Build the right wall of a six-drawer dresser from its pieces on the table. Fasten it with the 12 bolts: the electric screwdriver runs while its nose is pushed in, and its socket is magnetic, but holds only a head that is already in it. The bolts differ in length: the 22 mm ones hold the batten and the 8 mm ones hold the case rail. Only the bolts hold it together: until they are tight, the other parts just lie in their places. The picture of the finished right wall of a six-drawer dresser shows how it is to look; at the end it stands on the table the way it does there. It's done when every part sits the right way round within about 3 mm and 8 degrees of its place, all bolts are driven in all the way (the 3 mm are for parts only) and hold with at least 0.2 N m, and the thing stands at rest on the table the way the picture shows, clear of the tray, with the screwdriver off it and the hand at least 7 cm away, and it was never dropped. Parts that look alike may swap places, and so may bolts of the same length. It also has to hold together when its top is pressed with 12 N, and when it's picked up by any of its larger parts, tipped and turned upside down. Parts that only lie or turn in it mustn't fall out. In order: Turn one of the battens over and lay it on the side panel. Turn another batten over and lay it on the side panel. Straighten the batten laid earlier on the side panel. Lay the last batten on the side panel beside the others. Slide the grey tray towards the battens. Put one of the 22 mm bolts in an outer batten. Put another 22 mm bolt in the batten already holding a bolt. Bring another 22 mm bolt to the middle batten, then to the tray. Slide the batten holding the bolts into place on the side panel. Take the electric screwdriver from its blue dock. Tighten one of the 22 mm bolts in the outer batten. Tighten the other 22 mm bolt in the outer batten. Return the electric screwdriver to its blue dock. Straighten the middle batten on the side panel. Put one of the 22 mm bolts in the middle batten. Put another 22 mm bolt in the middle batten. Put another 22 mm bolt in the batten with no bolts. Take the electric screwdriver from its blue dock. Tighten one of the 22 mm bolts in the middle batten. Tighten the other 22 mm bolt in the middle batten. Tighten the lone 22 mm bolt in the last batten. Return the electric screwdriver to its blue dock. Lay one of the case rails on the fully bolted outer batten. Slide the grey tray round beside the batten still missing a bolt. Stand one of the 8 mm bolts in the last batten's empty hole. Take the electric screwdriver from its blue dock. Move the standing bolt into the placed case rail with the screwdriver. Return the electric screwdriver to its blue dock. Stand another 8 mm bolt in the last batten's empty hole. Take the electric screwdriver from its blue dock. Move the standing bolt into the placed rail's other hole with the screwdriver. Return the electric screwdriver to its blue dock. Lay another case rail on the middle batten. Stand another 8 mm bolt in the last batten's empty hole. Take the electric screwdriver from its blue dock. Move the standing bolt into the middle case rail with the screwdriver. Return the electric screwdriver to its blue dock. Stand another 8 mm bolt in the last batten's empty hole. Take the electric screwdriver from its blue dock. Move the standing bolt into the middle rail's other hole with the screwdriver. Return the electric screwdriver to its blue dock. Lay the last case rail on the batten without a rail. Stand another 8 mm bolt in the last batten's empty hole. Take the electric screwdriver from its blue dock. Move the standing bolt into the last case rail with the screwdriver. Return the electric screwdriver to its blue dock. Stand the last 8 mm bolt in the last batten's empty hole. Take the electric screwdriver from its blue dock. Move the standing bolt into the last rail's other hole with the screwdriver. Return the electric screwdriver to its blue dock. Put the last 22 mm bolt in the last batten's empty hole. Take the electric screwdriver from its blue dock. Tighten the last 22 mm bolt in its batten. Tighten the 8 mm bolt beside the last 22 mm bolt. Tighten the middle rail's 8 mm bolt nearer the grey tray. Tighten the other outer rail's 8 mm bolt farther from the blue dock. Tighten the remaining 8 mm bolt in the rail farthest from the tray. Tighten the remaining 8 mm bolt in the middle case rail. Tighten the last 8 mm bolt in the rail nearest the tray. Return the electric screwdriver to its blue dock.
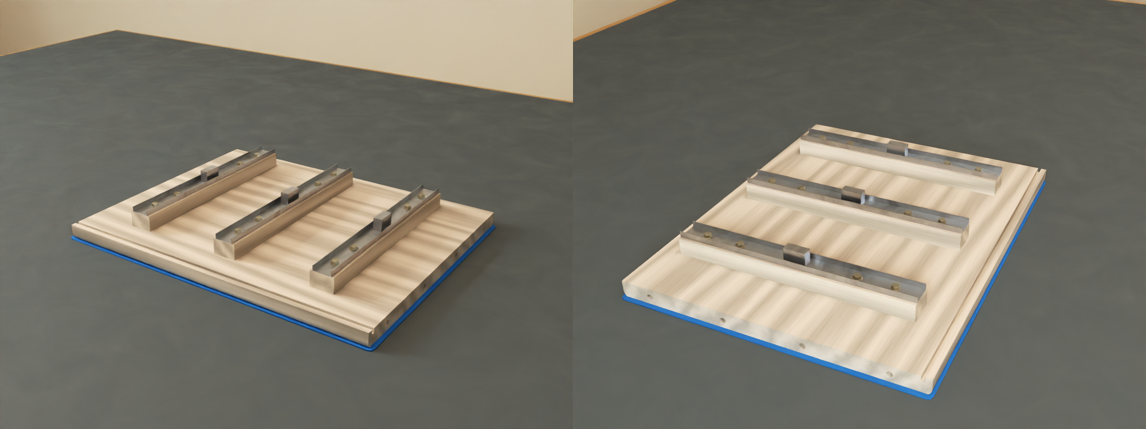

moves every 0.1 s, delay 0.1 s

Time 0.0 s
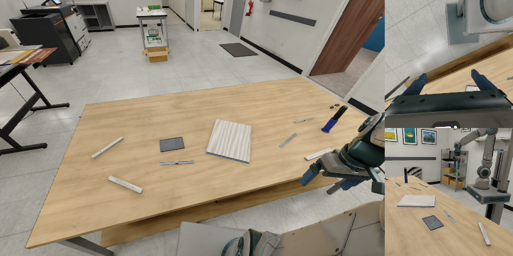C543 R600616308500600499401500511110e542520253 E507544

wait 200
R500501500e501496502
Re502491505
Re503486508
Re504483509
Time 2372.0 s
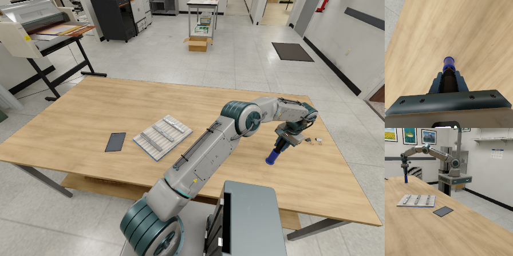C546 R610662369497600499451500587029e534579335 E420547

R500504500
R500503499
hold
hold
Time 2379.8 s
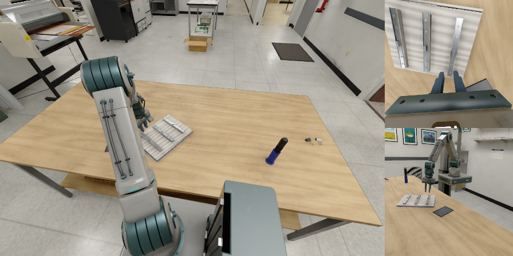C546 R421669408498599515459513410022e442552339 E420547

R445509512503482497500
R445509512502482497500
R446509512502482497500
R447509512502482497500
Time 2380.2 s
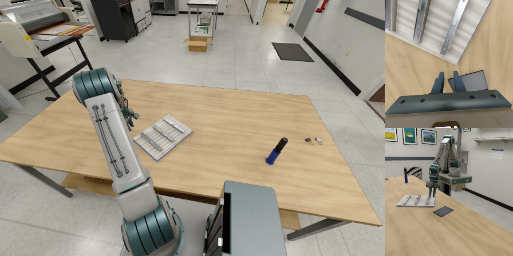C546 R398673413498599517483517403022e431562342 E420547

R448509511502483497500
R452511510502485498500
R463516508502488498500
R473521505502491499500
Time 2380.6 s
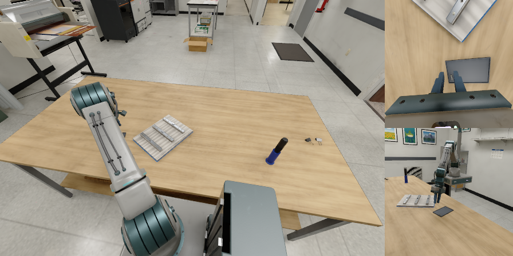C546 R378677417498598519507519402022e422575344 E420547

R485525503501495499500
R493525502
R499519501
R500513500
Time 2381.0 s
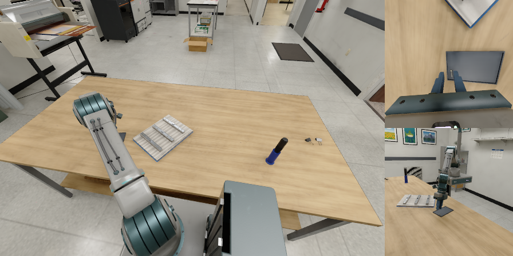C546 R373685418498598520513520403022e419582346 E420547

hold
hold
hold
R501500500
hold
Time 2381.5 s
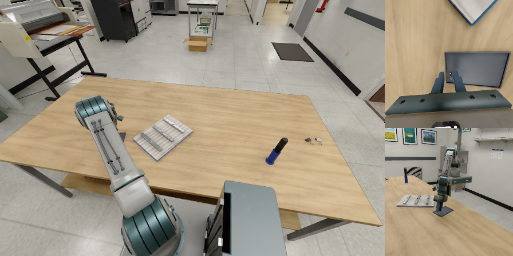C546 R373689418498598520513520403022e419584347 E420547

hold
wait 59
R500501500500500500487
R500502499
R500504499
